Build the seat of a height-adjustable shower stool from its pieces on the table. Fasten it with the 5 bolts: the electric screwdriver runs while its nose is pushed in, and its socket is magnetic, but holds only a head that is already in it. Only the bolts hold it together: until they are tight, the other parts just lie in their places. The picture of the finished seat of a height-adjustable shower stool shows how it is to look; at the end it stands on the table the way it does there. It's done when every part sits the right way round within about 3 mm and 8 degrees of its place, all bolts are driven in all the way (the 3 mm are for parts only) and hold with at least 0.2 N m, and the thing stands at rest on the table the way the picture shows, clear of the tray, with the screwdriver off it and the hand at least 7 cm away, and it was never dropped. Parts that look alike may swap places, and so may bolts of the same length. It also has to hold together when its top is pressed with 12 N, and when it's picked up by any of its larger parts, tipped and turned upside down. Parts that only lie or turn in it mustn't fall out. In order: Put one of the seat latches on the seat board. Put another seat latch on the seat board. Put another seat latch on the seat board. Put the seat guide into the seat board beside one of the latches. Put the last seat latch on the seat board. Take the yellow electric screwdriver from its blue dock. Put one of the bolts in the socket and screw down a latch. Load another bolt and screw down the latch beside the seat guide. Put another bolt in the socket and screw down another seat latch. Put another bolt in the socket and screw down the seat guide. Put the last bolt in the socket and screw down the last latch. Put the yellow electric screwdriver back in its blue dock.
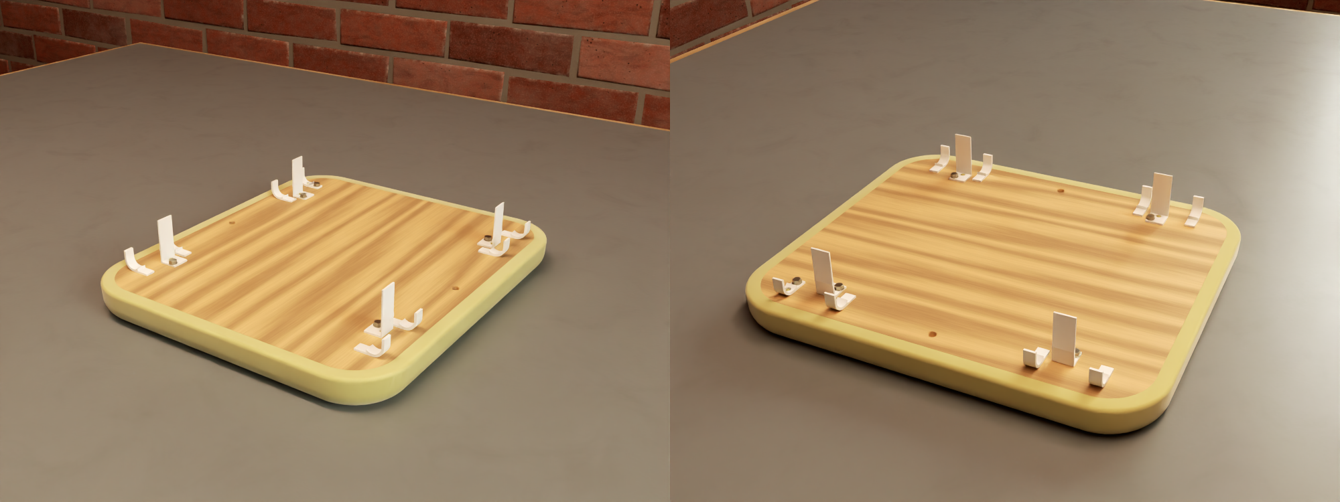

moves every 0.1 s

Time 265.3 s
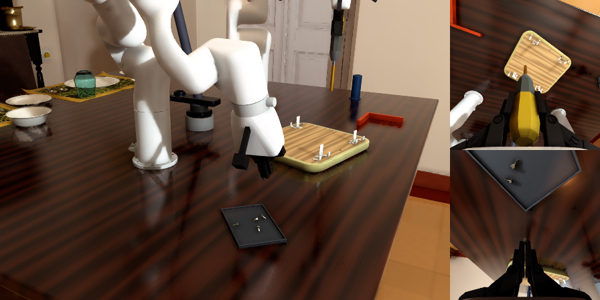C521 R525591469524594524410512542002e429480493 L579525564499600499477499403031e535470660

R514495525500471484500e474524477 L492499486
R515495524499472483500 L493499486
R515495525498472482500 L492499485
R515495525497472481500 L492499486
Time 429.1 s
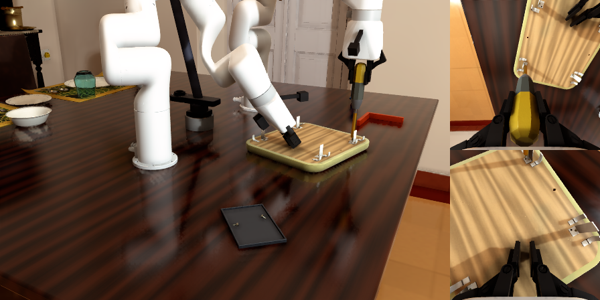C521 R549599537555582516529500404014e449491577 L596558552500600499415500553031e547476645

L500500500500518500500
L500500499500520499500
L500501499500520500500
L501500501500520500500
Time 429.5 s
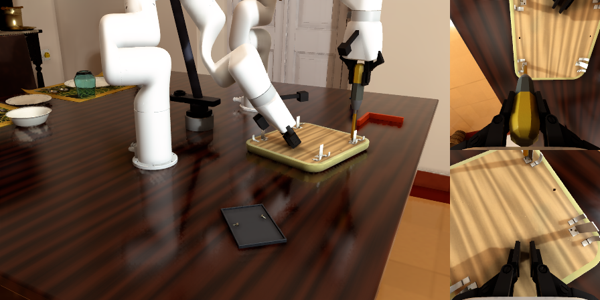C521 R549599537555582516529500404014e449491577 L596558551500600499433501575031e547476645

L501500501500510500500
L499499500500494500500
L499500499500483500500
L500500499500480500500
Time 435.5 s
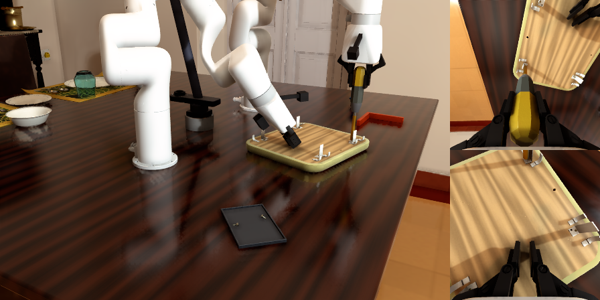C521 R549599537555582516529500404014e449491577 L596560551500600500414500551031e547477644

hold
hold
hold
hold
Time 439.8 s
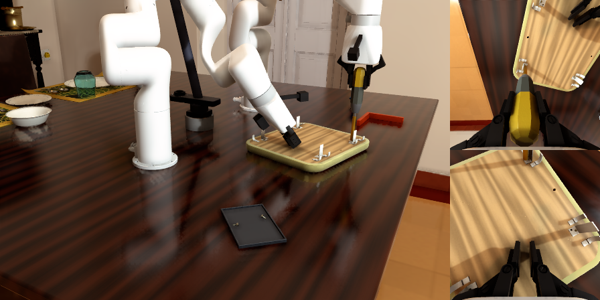C521 R549599537555582516529500404014e449491577 L596561551500600500413500550031e547477644

L501502501500497500500
L501500500500497500500
L500499500
L499497501500499499500
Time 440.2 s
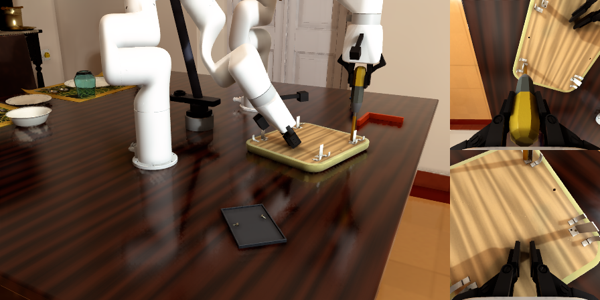C521 R549599537555582516529500404014e449491577 L596560552500600499412500547031e547477644

L499494500
L500488500
L500481500
R500502500 L499475501
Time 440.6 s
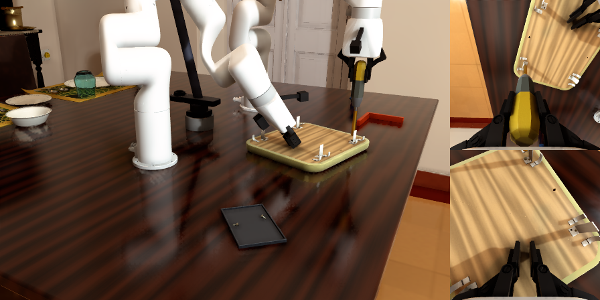C521 R549599537555582516529500404014e449491577 L596555552501600499411501546031e546476645

R500498500 L498475501
R500489501 L500476500
R500478500500500500497 L500482500
R498469495500501501500 L500491501
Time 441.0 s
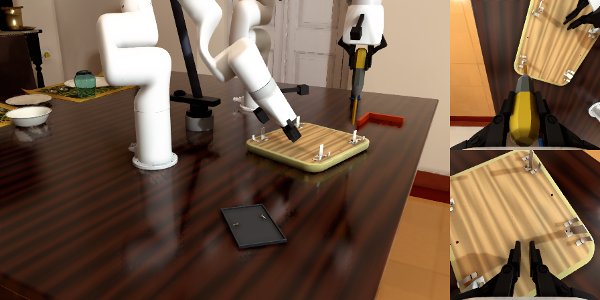C521 R549593537555582516529500404011e445489575 L595547552500600500412500547031e546475646

R495466487500501503500
R490471476501502505500
R484479465501504507500
R480485456500505508500e500499499
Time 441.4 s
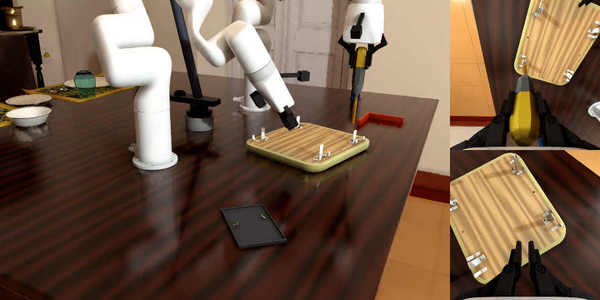C521 R544582526549586514525502403011e437487571 L595547552500600500412501547031e545475647

R479490453500504509500
R477494451501505509500
R476496450500505509500
R476498450500506510500e527491492
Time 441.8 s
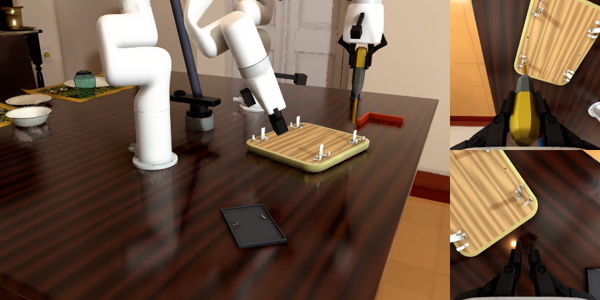C521 R534579505539591511517505402011e443486571 L595547552500600500412501547031e545475647

R477499451500506510500
R477500450499506510500
R478502453499505509500e529486477
R478503451499506509500
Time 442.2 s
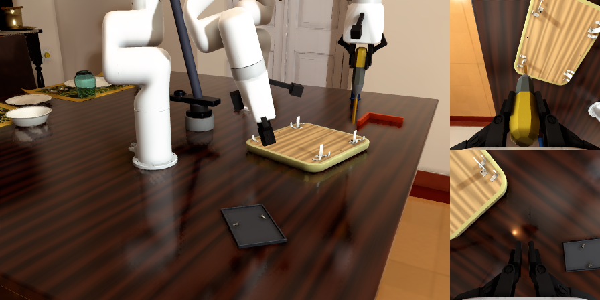C521 R524580485527596508508506401011e455481564 L595547552501600500412501547031e545475647

R477505450499506509500
R478505452498505509500
R476507451498506509500e517487459
R479507451498506509500
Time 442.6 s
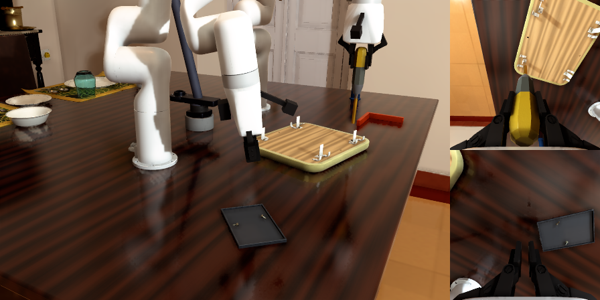C521 R514582464515599505498505400011e465475549 L595547552501600500412501547031e545475647

R478510449498506509500
R480511452497505509500
R479515456497506508500e486493443
R484519463497505507500
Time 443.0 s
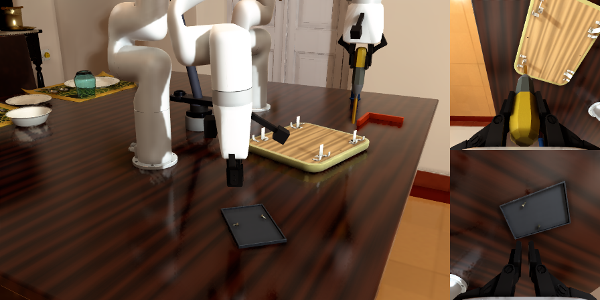C521 R505588444503600502489502401011e464471525 L595547552501600500412501547031e545475647

R489522473498503505500
R497523484498501502500
R499526493
R502521500
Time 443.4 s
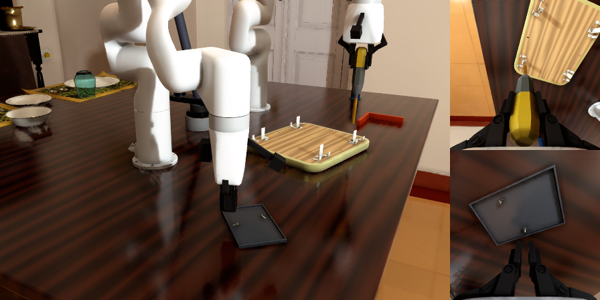C521 R503598438500600501488501401011e449473501 L595547552501600500412501547031e545475647

R501514501499500500500
R502506500
hold
R500500500
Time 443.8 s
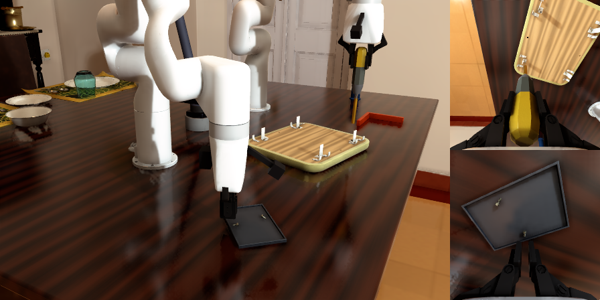C521 R503601438500600500487500401011e448475497 L595547552500600500412501547031e545475647

hold
hold
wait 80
R503501499
R507503499
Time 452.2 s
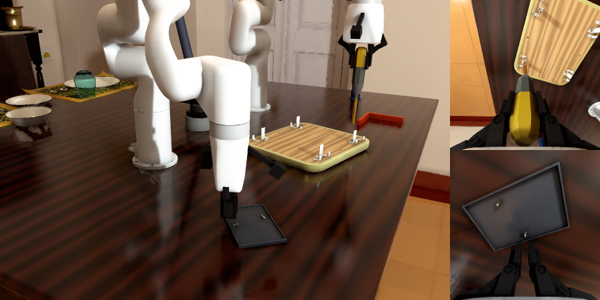C521 R503601438500600500487500401011e448475497 L595547552500600500412501547031e545475647

R511506499500501500500
R515509498
R515510498500501500500
R509509499
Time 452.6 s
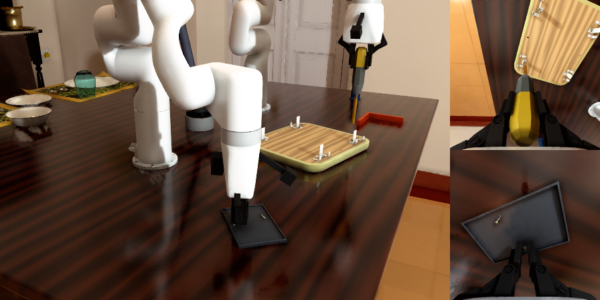C521 R509604437500600500486500401011e448478490 L595547552501600500412501547031e545475647

R503506500
R501503500
hold
R500500500
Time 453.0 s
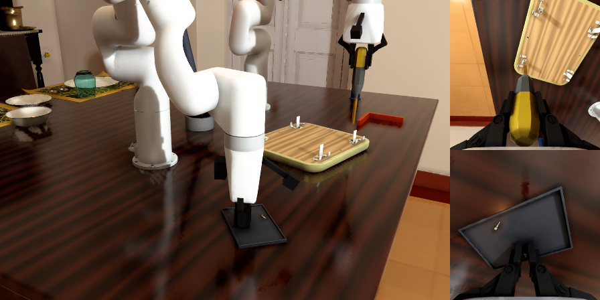C521 R510606437500600500486500401011e448479488 L595547552500600500412501547031e545475647

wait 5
R500500499
hold
R500501500
R501502500
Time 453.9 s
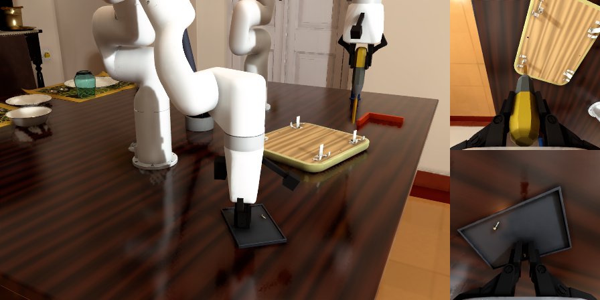C521 R510606437500600500486500401011e448479488 L595547552500600500412501547031e545475647

hold
hold
hold
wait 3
R500500500500500500489
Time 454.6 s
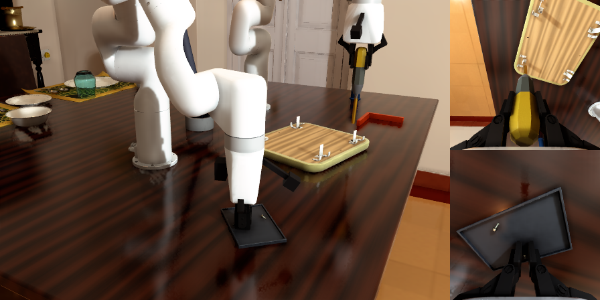C521 R510606437500600500486500401011e448480488 L595547552500600500412501547031e545475647

hold
hold
hold
hold
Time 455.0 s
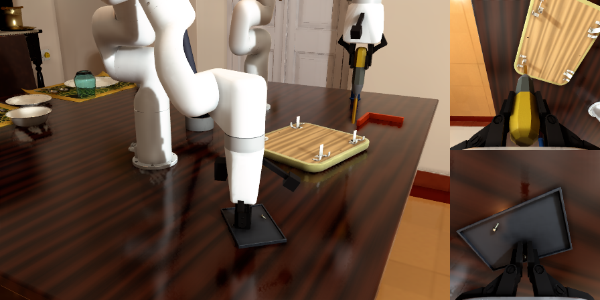C521 R510606437500600500486500401006e448480488 L595547552500600500412501547031e545475647

hold
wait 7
R500499500
R502498501
R506498502
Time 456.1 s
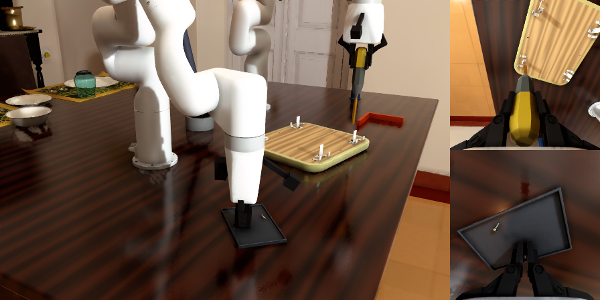C521 R510606437500600500486500401006e448479488 L595547552500600500412501547031e545475647

R510498503
R512499503
R511500503
R506502502
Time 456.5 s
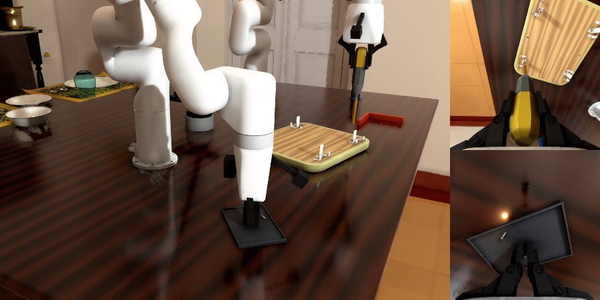C521 R515606439500600500486500401006e450480487 L595547552500600500412501547031e545475647

R502502501500500500514
R500501500500501500505e504499502
hold
hold
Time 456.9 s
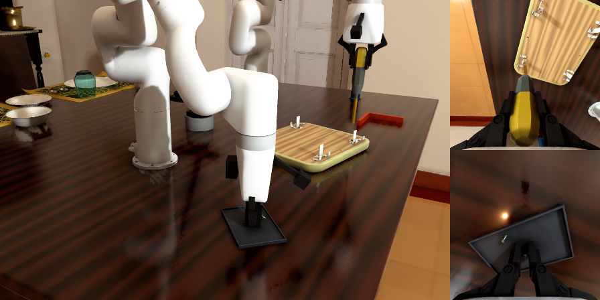C521 R516606439500600500485500401011e451480487 L595547552500600500412501547031e545475647

hold
R500498500
R499496500
R496494501
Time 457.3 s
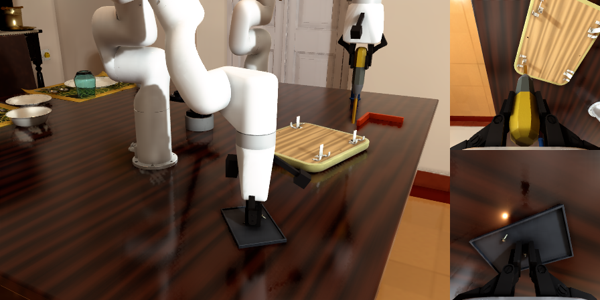C521 R515605439500600500485500401011e451480488 L595547552500600500412501547031e545475647

R492494502
R488495502
R485497502
R486498502
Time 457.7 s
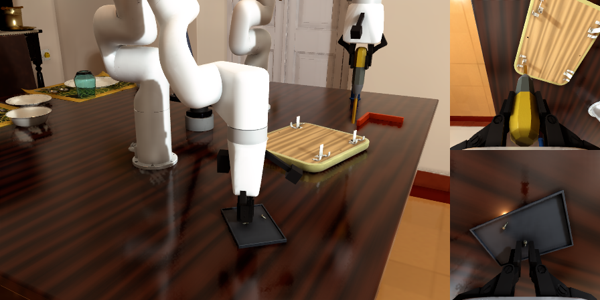C521 R511603440500600500485500401011e449477492 L595547552500600500412501547031e545475646

R491498501
hold
hold
R500500500
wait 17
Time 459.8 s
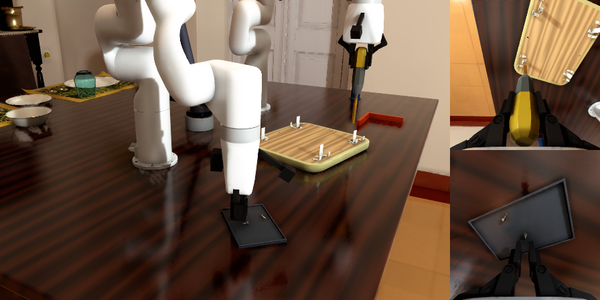C521 R508603440500600500485500401011e449476494 L595547552500600500412501547031e545475647

R500500500500502500500
R500501501500505500500
R500503501499508500500
R500506501499509500500
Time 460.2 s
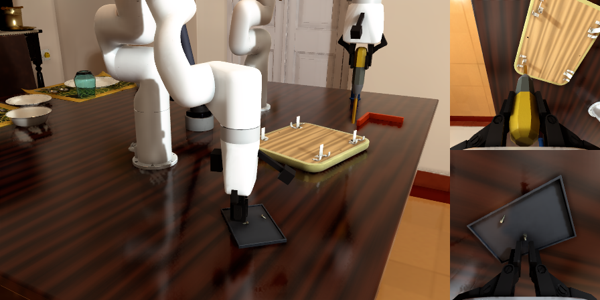C521 R508604440500600499477499403011e449476494 L595547552500600500412501547031e545475647

R500506501500507500500
R500506501
R500503500500501500500
hold
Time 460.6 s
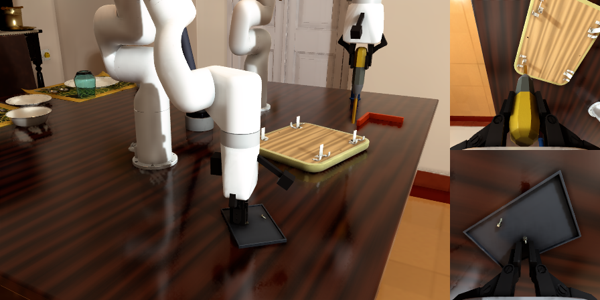C521 R508606440500600499472499404011e449477492 L595547552500600500412501547031e545475647

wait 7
R500501500
hold
R500502500
R500503500
R500504500
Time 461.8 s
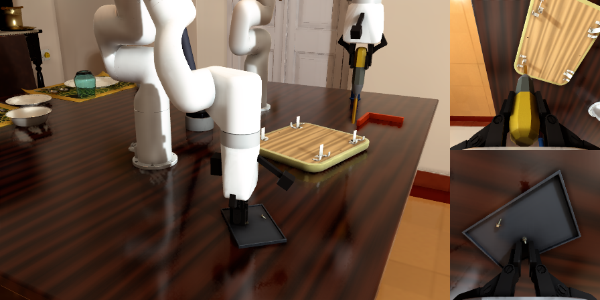C521 R508606440499600499472499404011e450477492 L595547552500600500412501547031e545475647

hold
hold
hold
hold
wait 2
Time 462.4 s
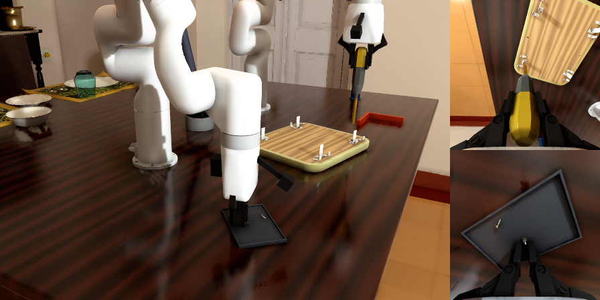C521 R508606440500600499472499404011e449478491 L595547552500600500412501547031e545475647

R500502500500500500494
R500502500500500500494
R500502500500500500494
hold
R500502502501500500494
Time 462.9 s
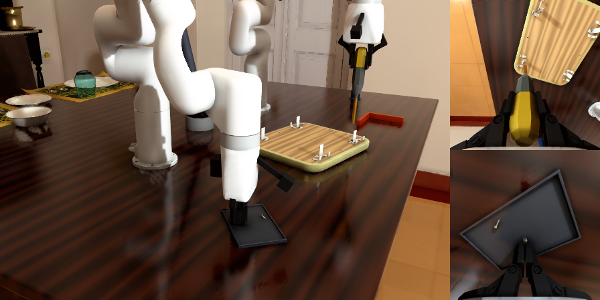C521 R508607440500600499472499404003e449478491 L595547552500600500412501547031e545475647

hold
R500501502500500500500
hold
hold
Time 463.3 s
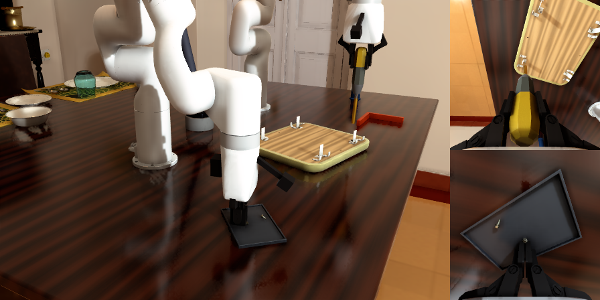C521 R508607440500600499472499404002e449478491 L595547552500600500412501547031e545475647

hold
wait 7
R500498500 L498496499
R500494500 L494491496
R501485500 L486482492
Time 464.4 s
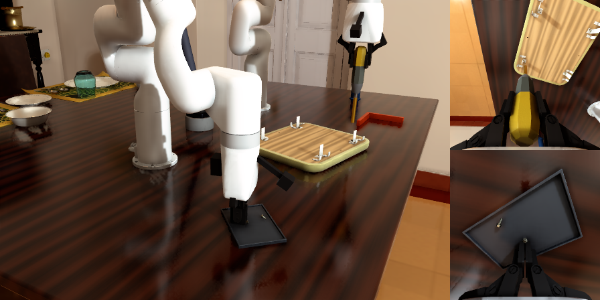C521 R508606440499600499472499404002e449477492 L594545552500600500411501546031e545475646

R501478502501499499500 L478473488
R505475509503497497500e505489528 L474467485500499500500
R510479517506494495500 L473466485500496500500
R517483527508490491500 L476473487500490500500
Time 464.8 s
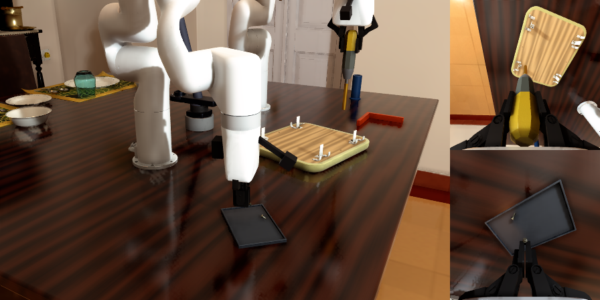C521 R510596444503600503477504403002e451473503 L585533546500600500410501544031e544476645

R521489536510488488500 L479480488500482500500
R524493542511486486500 L484489491500475500500
R526492543511486485500 L488495493500470500500
R525491542511486484500 L489496493500467500500
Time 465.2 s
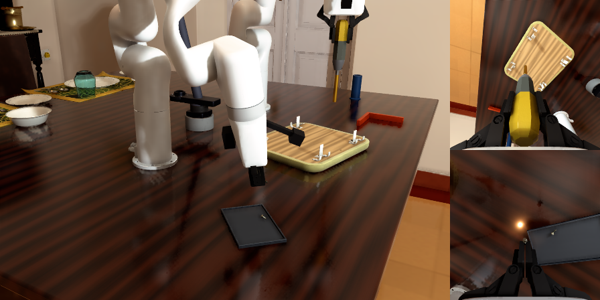C521 R520593460519596520498520402002e448472507 L577528542501600500401501512031e543476642

R526490544510486482500 L488498493500465501500
R526491544509486482500 L488497493500466500500
R525491542508487482500 L488496493500466500500
R526491544508487481500 L488497493500465500500
